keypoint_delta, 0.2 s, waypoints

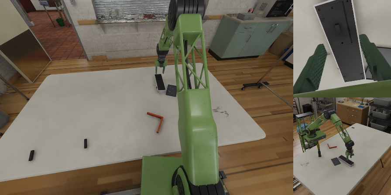R 130 652 920, -1 100 1, 100 1 8, 60. Base. Head 2 48. Camera 747, 0 74 67, 100 0 0

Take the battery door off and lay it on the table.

R500501501500500500500500499 B500500500
